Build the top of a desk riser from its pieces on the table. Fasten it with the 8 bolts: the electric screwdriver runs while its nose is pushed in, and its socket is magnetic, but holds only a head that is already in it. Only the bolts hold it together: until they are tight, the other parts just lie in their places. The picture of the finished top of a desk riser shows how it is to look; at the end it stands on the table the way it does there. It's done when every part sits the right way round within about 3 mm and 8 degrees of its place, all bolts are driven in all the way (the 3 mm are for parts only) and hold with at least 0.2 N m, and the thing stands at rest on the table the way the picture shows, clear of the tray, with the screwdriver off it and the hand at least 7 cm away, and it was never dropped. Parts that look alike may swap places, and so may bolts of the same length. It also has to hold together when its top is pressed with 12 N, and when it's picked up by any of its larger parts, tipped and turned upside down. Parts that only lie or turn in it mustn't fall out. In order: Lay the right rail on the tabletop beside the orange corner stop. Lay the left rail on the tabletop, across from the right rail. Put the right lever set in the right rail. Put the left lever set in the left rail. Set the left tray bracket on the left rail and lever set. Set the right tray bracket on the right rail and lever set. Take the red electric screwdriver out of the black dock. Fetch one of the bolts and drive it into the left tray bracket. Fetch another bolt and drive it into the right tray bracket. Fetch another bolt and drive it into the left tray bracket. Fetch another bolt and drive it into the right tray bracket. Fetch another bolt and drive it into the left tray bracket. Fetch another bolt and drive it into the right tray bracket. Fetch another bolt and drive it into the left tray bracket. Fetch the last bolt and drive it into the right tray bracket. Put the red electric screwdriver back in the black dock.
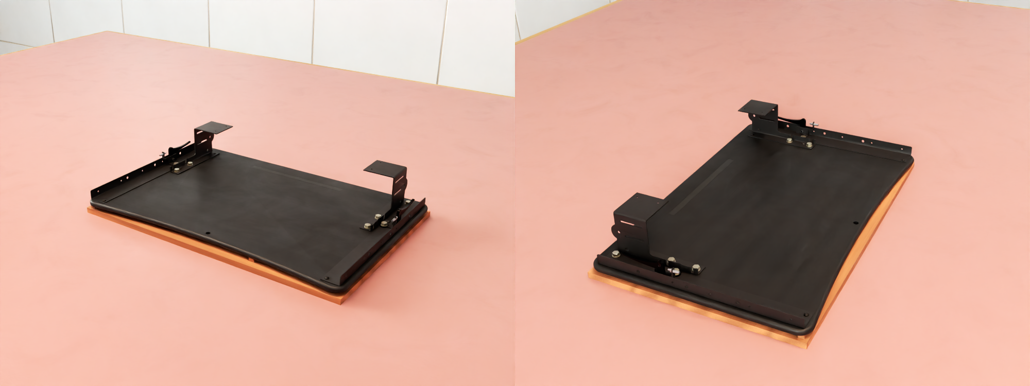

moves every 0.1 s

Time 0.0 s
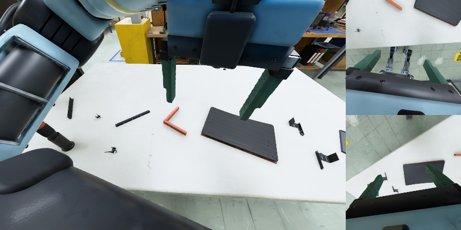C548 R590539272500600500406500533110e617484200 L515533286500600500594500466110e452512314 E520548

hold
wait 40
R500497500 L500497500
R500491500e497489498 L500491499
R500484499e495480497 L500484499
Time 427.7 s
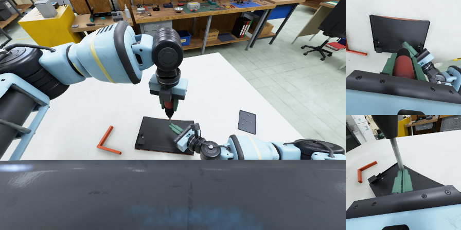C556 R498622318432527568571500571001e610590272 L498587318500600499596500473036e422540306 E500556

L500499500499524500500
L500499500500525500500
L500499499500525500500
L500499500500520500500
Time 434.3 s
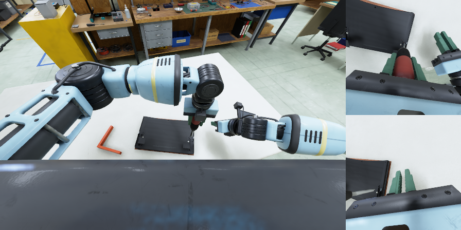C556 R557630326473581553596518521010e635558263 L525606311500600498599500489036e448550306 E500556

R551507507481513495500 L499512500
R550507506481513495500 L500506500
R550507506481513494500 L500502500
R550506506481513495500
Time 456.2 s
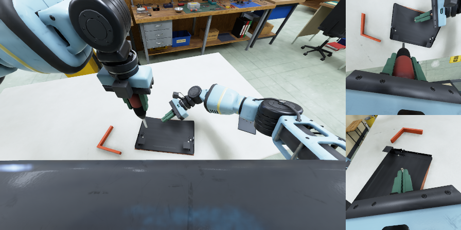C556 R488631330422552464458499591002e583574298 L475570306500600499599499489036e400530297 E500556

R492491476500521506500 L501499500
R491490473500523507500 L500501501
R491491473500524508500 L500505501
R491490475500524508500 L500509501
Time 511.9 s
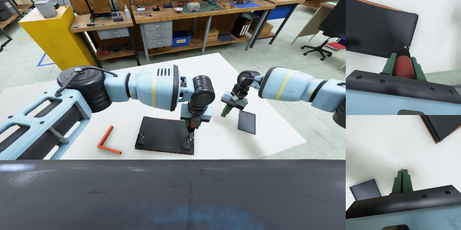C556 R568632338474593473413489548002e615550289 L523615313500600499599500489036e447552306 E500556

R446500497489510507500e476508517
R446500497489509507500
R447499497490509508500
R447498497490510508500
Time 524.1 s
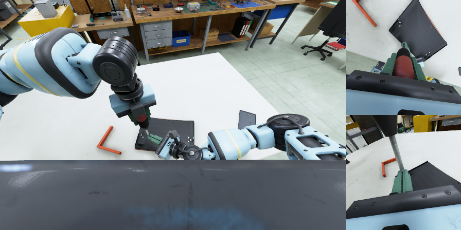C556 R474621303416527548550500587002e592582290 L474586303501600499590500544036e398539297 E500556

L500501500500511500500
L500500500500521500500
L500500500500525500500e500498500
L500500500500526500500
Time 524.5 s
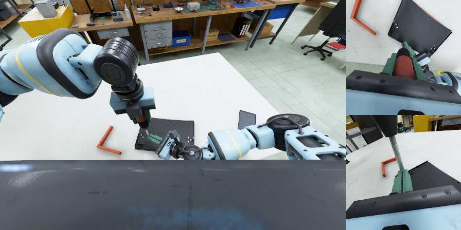C556 R474622303416527548550500587002e592582290 L474587303500600499599500514036e398539297 E500556

L500500499500527500500
L500500499500528500500
L501500499500527500500
L501500500500527500500
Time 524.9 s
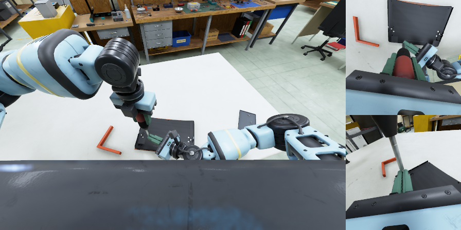C556 R474622303416527548550500587002e592582290 L474587303500600499597500477036e398539297 E500556

L501500501500527500500
L501500502500527499500
L500501502500525499500e499499499
L498501501500508500500
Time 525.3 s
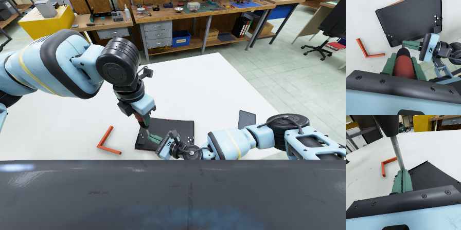C556 R474622303416527548550500587002e592582290 L475587304500600499579499439036e399540297 E500556

L498501500500486500500
L498501499500475501500
L499501498500473501500
L500501498500473500500
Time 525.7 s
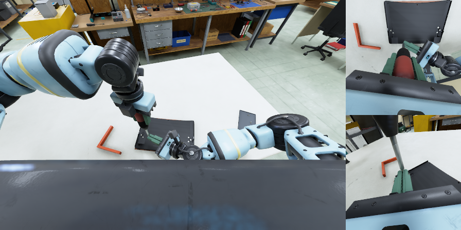C556 R474622303416527548549500587002e592582290 L474587304500600499596500471036e398540297 E500556

L501501498500473500500
L501500500500473500500
L501500500500473500500
L501501501500472500500e499497500
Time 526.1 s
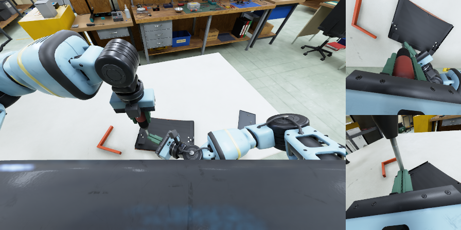C556 R474622303416527548550500587002e592582290 L474587304500600499600500508036e398540297 E500556

L500500500500473499500
L500500500500473499500
L500500500500474500500
L500500500500482500500
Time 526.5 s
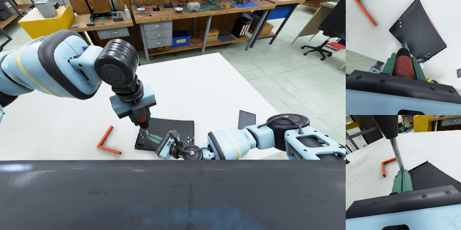C556 R474622303416527548550500587002e592582290 L474587304500600499587500550036e398539297 E500556

hold
hold
hold
hold
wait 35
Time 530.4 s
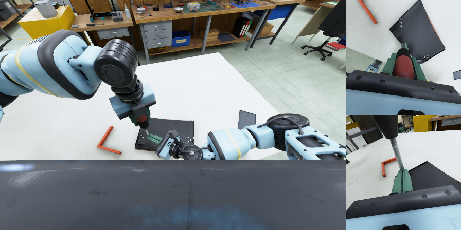C556 R474622303416527548550500587002e592582290 L474587304501600499585500552036e397539297 E500556

R500500500500500500514
R500500500500500500506 L500499499
L501498499
R500501500500501500497 L501497500
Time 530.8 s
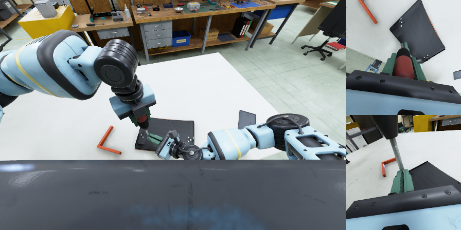C556 R474622303416527548550500587005e592582290 L474587303501600499585500552036e398539297 E500556

hold
R501500499500500500500 L500498500
R503499498 L500497500
R507499497 L500495500
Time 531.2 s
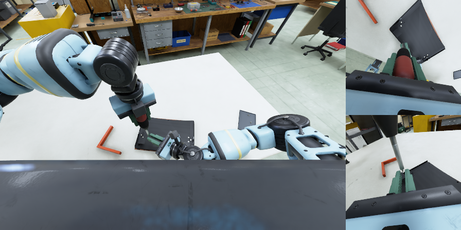C556 R475621303417527548550500587010e592582290 L474587303501600499585500552036e398539297 E500556

R512498497499501499500 L499494501500501500500
R520499499496503499500 L497496504500505500500
R530501502494505498500 L494499509500509500500
R538503507491508497500 L490505514500515500500
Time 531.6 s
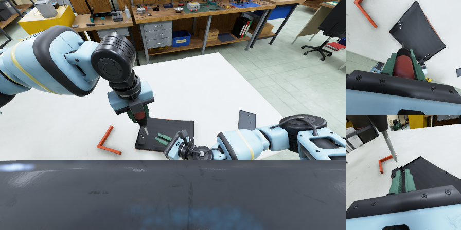C556 R486621303420532551555504583010e600580288 L472586306501600499590500543036e397539296 E500556

R544504513489510496500 L486511517500521500500
R548506515487512495500 L483515519500524500500e488506493
R551507515486512494500 L482516521501525500500
R551508514486512495500e529472489 L484519520500523500500
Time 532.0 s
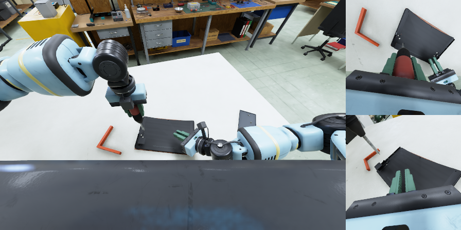C556 R504624308431547556568514572010e614570283 L466592314501600499599499513036e392542293 E500556

R551507514486513495500 L487521517500520500500
R551506514486513494500 L491524511500514500500
R550505514486513494500 L495526506500508500500
R551505514486512495500 L498523504501504501500
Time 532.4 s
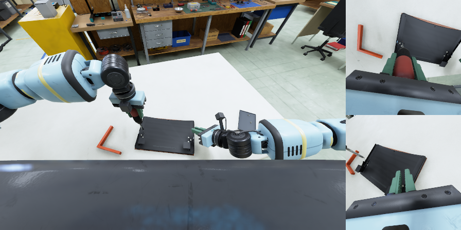C556 R530627315449566555583522551010e626558277 L462604320500600499599499490036e390547292 E500556

R553507513486512495500 L500519502
R553507512486513494500 L501513500500500500500
R552506512486513494500e514479485 L501508500
R550504512486512494500e513486482 L501504500
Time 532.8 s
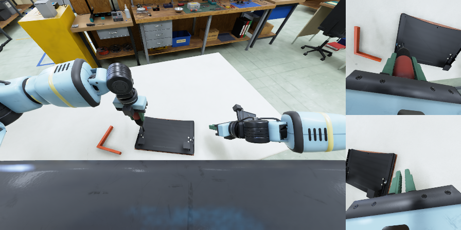C556 R550629320463578549592524531010e633547270 L462610320500600499599500489036e391551291 E500556

R551504512486513494500e512492482
R551503512486513495500
R552506510485512495500e506492490
R551503511486512495500e505497491
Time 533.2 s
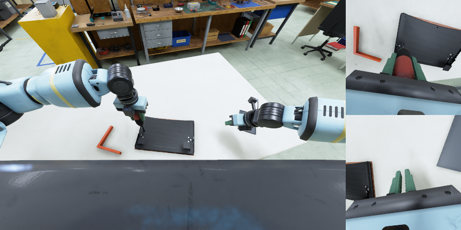C556 R573631326477590537597521509010e638543263 L462610320500600499599500489036e391551292 E500556

R551505510486513494500
R550505511486513494500
R551502512486513495500
R551503511486512495500
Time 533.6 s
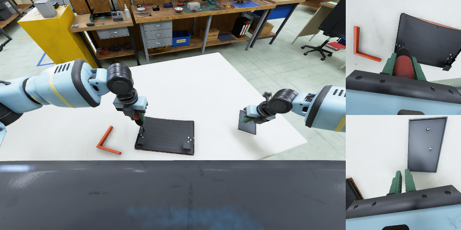C556 R599632331492598517598511483010e638541262 L462610320500600499599500489036e391551291 E500556

R548504511486512495500 L500499500
R540507509488510495500
R532511506491508496500e490502515
R521513503494506497500
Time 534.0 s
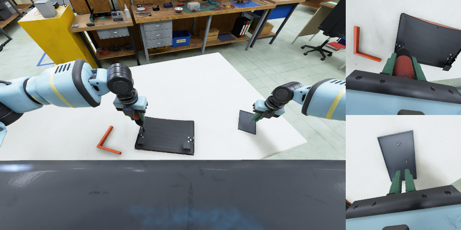C556 R615636335499600501595502468010e635543269 L462610320500600499599500489036e391551292 E500556

R511515501
R505514500
R502508500500500499500
R500504500
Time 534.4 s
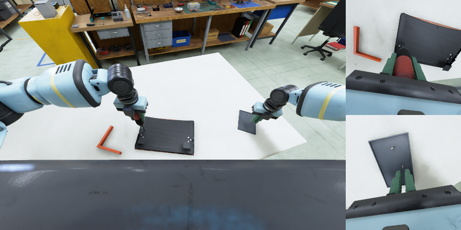C556 R617641335500600500594500467010e633545271 L462610320500600499599500489036e391551292 E500556

hold
hold
hold
hold
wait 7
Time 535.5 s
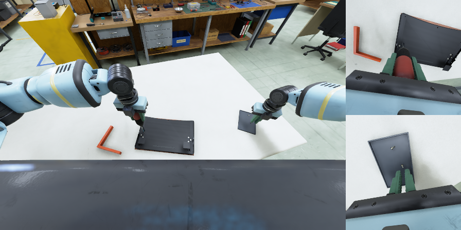C556 R617642335500600500594500467010e632546271 L462610320500600499599500489036e391551292 E500556

hold
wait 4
R500501500
R500503500 L499500499
R500505500 L499500498
